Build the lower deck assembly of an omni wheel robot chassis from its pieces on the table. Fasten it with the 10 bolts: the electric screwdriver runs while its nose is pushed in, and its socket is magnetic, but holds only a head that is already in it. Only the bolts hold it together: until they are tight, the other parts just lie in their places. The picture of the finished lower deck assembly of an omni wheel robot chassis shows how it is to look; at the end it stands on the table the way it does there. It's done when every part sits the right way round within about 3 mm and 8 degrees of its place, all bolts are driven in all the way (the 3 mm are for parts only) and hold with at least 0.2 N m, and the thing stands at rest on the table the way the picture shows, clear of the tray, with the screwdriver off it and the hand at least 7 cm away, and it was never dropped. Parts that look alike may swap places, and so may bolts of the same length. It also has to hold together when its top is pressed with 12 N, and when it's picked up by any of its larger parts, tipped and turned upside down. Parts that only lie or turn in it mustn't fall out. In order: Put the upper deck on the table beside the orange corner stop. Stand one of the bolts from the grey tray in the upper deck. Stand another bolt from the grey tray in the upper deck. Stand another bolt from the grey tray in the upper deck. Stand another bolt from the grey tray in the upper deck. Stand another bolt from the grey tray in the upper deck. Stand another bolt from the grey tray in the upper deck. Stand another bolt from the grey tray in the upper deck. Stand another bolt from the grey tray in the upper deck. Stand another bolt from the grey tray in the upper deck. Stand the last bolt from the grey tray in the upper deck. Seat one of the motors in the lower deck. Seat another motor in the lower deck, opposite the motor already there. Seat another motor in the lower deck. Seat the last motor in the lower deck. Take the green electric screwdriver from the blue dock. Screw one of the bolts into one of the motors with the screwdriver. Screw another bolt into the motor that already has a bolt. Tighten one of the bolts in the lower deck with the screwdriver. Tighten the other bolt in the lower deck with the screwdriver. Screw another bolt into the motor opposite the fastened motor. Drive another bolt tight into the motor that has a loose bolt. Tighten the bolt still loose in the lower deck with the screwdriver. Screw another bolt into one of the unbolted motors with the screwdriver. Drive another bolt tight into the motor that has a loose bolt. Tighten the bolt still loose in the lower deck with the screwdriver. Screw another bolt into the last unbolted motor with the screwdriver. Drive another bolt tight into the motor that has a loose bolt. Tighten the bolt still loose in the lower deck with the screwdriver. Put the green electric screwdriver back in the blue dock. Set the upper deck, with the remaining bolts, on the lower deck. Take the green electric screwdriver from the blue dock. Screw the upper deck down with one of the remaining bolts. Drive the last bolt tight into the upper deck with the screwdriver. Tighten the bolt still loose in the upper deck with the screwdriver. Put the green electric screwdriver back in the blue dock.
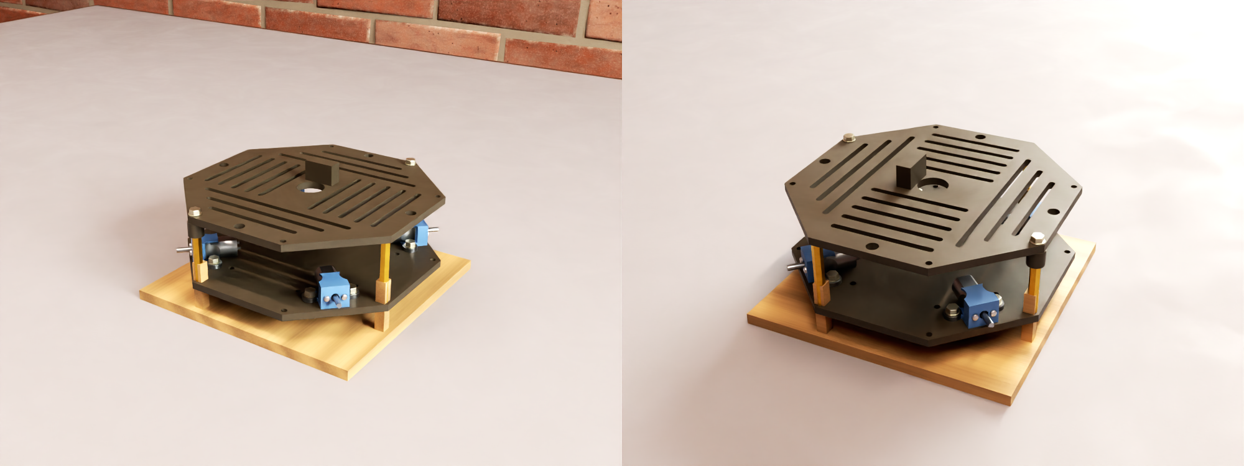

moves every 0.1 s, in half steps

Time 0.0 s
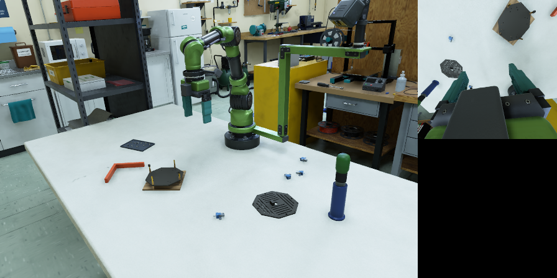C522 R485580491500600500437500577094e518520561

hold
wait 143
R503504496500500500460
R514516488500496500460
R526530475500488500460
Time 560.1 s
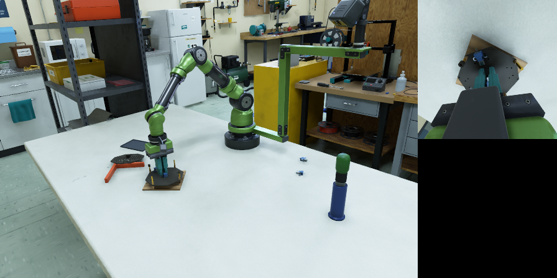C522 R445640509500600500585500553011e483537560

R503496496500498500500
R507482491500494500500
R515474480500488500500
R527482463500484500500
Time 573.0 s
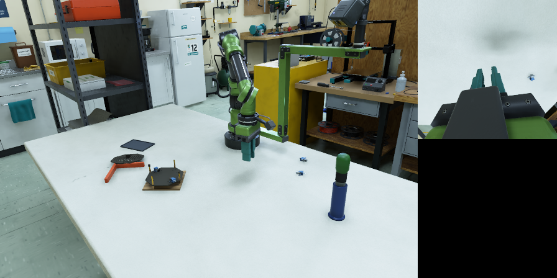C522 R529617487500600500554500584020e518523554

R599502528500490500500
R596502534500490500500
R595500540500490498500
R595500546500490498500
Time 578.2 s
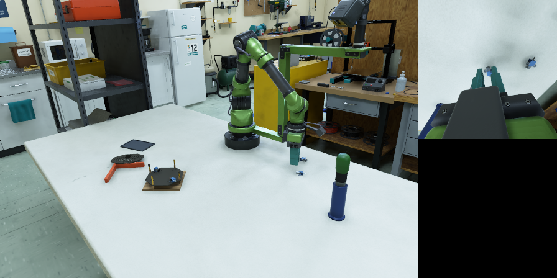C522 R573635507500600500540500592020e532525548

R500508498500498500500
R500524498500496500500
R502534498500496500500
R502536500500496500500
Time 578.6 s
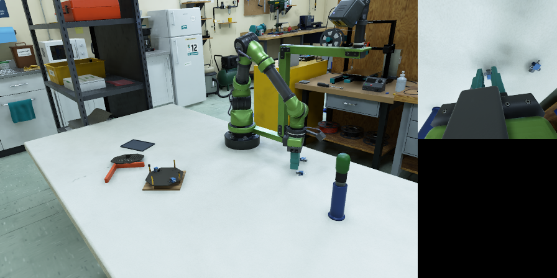C522 R573640506500600500538500593020e533527545

R502528500500496500500
R500514500
hold
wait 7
R500502500
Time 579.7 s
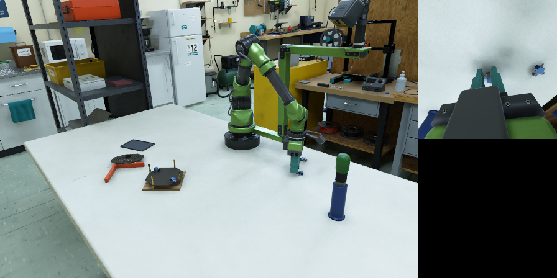C522 R573643506500600500537500593020e534528542

R500512500
R500518502
R502514502
R500506500
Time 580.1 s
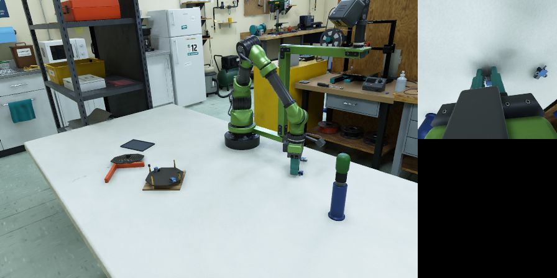C522 R573645507500600500537499593020e535530541

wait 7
R500500500500500500480
hold
hold
hold
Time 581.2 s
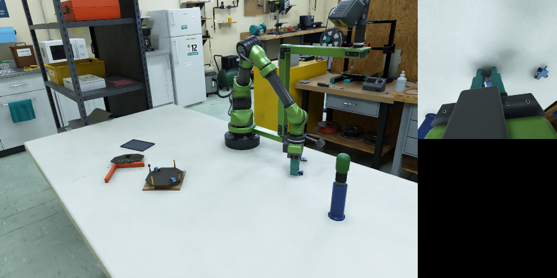C522 R573645506500600500537500593015e535530541

hold
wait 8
R500498498
R491484495500498500500
R476468486500496500500
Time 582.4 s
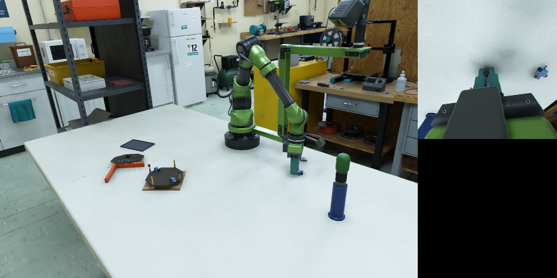C522 R572644506500600500536500593011e534529541

R449470473500488500500
R425482459500480500500
R411490455500474500500
R407492457500472500500
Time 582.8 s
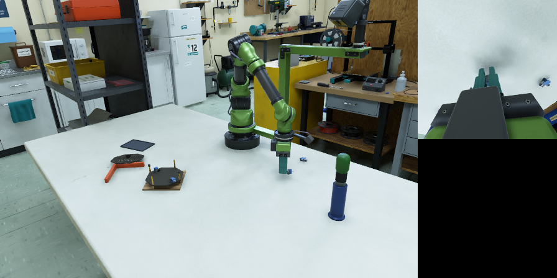C522 R558639499500600500523500597011e525528544

R404492462500472502500
R399494470500472502500
R396494475500472500500
R396494479500472500500
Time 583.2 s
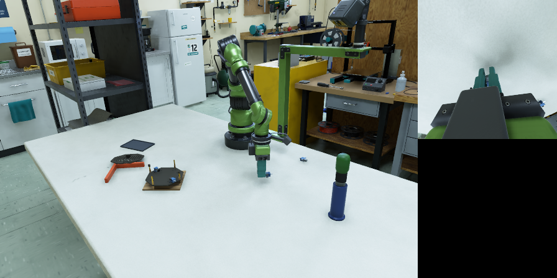C522 R536638492500600500503500600011e515528545

R397494486500472500500
R394494491500472500500
R395492499500472502500e450504523
R398492506500470502500
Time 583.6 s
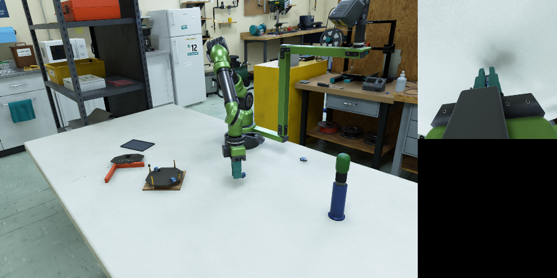C522 R513636490500600500482500598011e504529549

R400492510500470500500
R397494516500472500500
R398494522500472500500
R399492526500472500500
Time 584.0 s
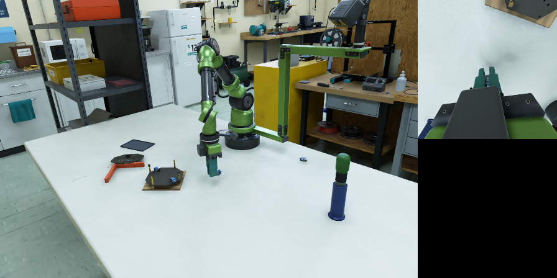C522 R491635494500600500461500592011e495530556

R402492533500472500500
R406494539500472502500
R407494543500472502500
R409494544500474500500e466508538
